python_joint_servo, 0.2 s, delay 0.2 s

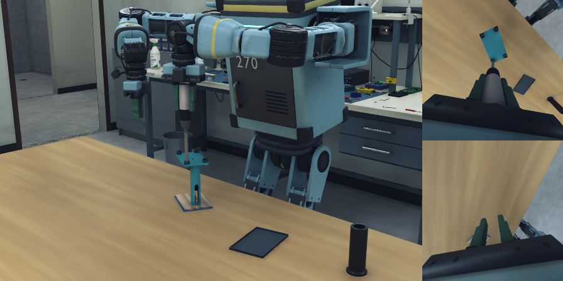R joints 110 62 -113 122 87 -76 -60, 366 -289 232, 0 0 -100, -87 -50 0, 24. L joints 99 15 -85 95 90 -95 106, 424 14 314, 0 0 -100, -43 90 0, 32. Torso joints 511. Base. Camera 1469 1200 650, -67 -69 -27, -72 70 -1
right.servo_j([1.919, 1.076, -1.973, 2.137, 1.519, -1.327, -1.048])
right.gripper.move(0.024)
left.servo_j([1.732, 0.262, -1.489, 1.658, 1.570, -1.656, 1.841])
left.gripper.move(0.032)
torso.move(0.511)
base.move(0.000, 0.000, 0.000)

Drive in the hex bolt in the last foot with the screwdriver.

left.servo_j([1.743, 0.266, -1.499, 1.656, 1.581, -1.649, 2.137])
left.gripper.move(0.000)
